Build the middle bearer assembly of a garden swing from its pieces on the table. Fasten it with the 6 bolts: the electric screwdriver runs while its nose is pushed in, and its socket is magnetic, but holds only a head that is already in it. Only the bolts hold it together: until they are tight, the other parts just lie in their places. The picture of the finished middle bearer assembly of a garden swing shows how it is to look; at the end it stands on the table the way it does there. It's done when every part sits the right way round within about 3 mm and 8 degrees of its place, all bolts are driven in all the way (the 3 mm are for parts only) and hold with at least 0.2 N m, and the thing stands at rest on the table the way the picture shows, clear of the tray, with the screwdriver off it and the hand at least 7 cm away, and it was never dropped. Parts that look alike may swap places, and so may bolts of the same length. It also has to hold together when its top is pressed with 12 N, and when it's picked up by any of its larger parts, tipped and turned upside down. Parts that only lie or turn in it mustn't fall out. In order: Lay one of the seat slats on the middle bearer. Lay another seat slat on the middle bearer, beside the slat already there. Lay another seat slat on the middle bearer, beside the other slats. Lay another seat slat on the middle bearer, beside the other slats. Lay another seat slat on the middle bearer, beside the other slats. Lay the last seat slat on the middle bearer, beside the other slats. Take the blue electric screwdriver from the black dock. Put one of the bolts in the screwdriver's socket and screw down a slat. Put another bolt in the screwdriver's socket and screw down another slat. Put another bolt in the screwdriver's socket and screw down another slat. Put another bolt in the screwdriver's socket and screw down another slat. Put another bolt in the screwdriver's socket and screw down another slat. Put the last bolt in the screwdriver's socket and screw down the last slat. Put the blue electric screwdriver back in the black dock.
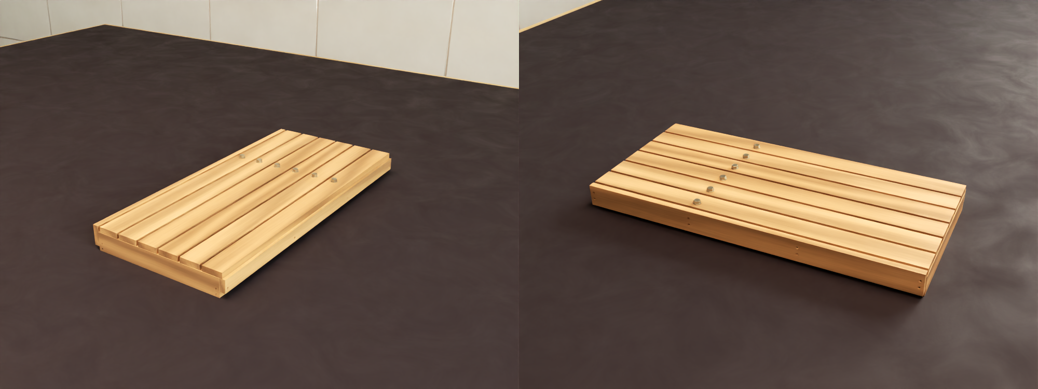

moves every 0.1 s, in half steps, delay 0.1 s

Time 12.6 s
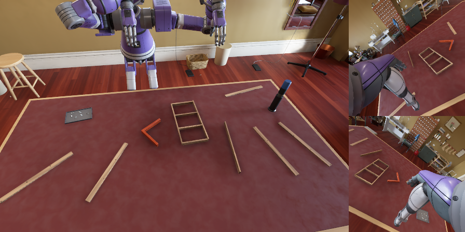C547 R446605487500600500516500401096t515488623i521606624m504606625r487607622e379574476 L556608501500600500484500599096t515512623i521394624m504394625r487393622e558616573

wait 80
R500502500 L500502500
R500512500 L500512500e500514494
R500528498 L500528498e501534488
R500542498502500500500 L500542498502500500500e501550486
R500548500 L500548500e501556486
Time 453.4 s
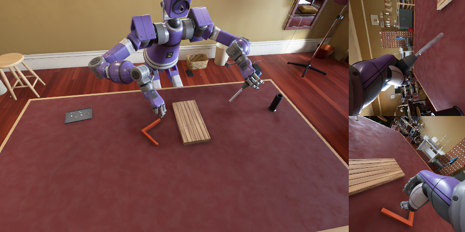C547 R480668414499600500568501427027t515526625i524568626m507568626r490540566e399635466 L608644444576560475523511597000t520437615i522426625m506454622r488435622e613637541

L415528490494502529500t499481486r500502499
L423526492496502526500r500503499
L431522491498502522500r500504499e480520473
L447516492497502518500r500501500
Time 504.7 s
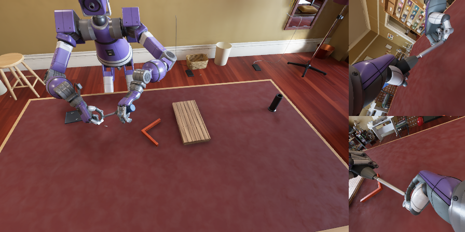C547 R409676410571562533510537408000t518541606i520552606m507545563r490543556e323658471 L445662395510586449565533568000t518435614i521427625m504456621r488437620e489643501

R500502498518488497500
R500502498524484496500i500496499
R500502498526482494500
R500504498526484494500t500505497
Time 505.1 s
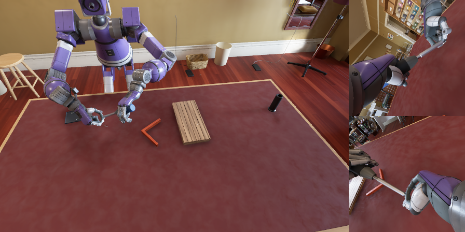C547 R408676410569554549520550416000t518542606i519552606m507545563r490543556e327655468 L445663395511585449565533569000t518435614i521427625m504456621r488437620e489643501

R500504500526484494500
R500502500526482494500i501496498
R500498500490508503500 Lt502485490
hold
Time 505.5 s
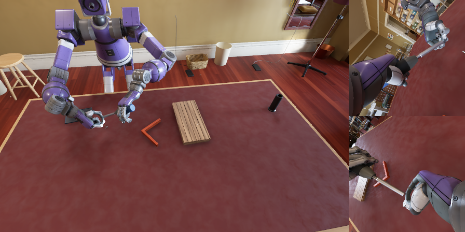C547 R409676410565541564531563428000t518542606i519552607m507545563r490543556e336649464 L445663395511585449565533569000t518435614i521427625m504456621r488437620e489643501

R496498504490506503500
Lt503484489
hold
Rt501505497
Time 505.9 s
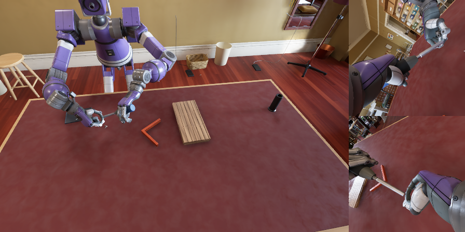C547 R408676410567548556525557421000t518542606i520552607m507545563r490543556e331653466 L445663395511585449565533569000t518435614i521427625m504456621r488437620e489643501

Rt501503498i500498499m500499502r500499501 Lt502484489
Rt500498499i499503500m500499506r500499505
Rt500494501i499506501m500499510r500497509
Rt500494501i499506501
Rm500500505r500499505
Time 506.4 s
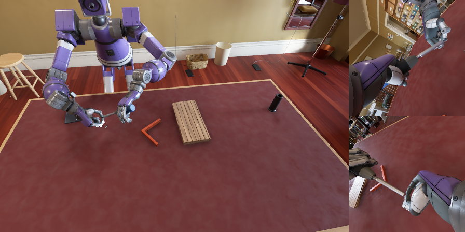C547 R408676410567548556525557421000t518538606i519557607m507543571r490541563e331653466 L445663395511585449565533569000t518435614i521427625m504456621r488437620e489643501

hold
R494504502
R488506503
R484508503
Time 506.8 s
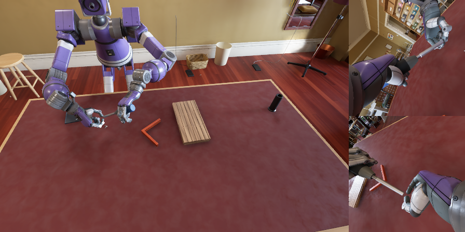C547 R407676410567549556525557421001t518536606i518559608m507544574r490540566e330653466 L445663395511585449565533569000t518435614i521427625m504456621r488437620e489643501

R484508501
R490506501
hold
R500500500
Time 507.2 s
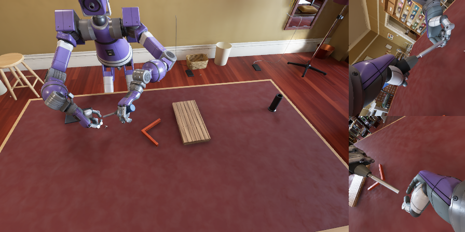C547 R405678410567548556525557421001t518536606i518559608m507544574r490540566e328654467 L445663395511585449565533569000t518435614i521427625m504456621r488437620e489643501

hold
hold
hold
hold
hold
hold
hold
hold
hold
hold
hold
hold
hold
hold
hold
hold
Lt502484488
hold
hold
Lt502485489
hold
hold
hold
hold
hold
hold
Lt502485490
hold
hold
Lt502484489
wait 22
R498500502496496498500t500499500i500501500
R496502504488492495500
R494502506479488492500t500499500
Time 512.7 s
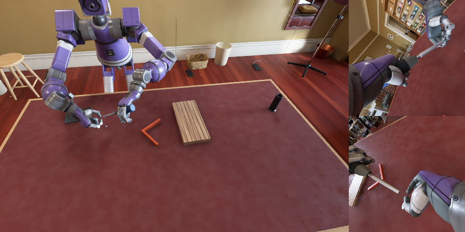C547 R405678411567549556526555421001t518535606i518559608m507544574r490540566e328654467 L445663395511585449565533569000t518435614i521427625m504456621r488437620e489643501

R493502509473484490500
R491502511471480488500
R491504513471480488500
R491502511471480488500
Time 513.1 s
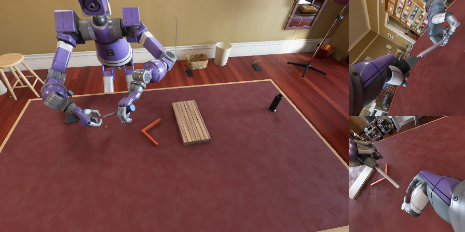C547 R403679412564555554540537416002t518535606i518560608m507544574r490540566e325658470 L445663395511585449565533568000t518435614i521427625m504456621r488437620e489643501

R491502511471478488500
R493502511471478488500
R493502511471478490500
R493502511473478490500
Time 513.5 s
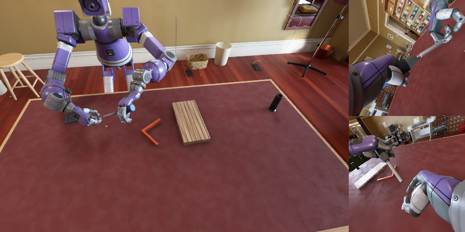C547 R401679414560561551556514418002t518535606i518560608m507544574r490540566e322661473 L445663395511585449565533568000t518435614i521427625m504456621r488437620e489643501

R491500513473476490500
R491502513473476490500
R493502513473476490500
R493502511473474490500
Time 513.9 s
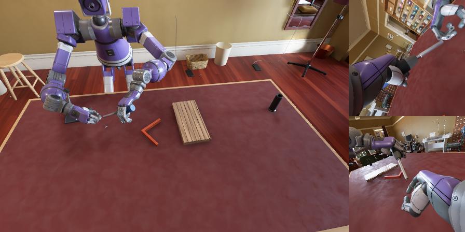C547 R399680417556568548569493428002t518535606i518560608m507544574r490540566e322663475 L445663395511585449565533569000t518435614i521427625m504456621r488437620e489643501

R491502509473474492500
R491502509475474492500
R491502511475472492500
R491502511473472492500
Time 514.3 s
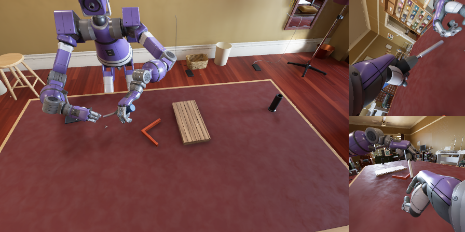C547 R397681419552573544581475446002t518535606i518560608m507544574r490540566e322663475 L445663395511585449565533569000t518435614i521427625m504456621r488437620e489643501

R491500511473472492500
R493500511477472494500
R493502511477472494500
R491502511477470494500
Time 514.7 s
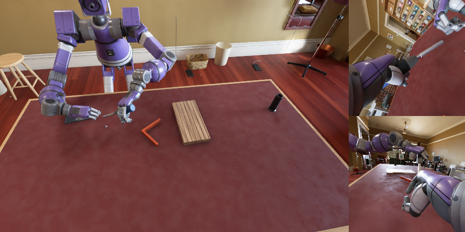C547 R395681421547579540588462471002t518535606i518560608m507544574r490540566e324662474 L445663395511585449565533569000t518435614i521427625m504456621r488437620e489643501

R491502511478470496500
R491502511478470496500
R491500511478470496500 Lt503484488
R491502513478468496500
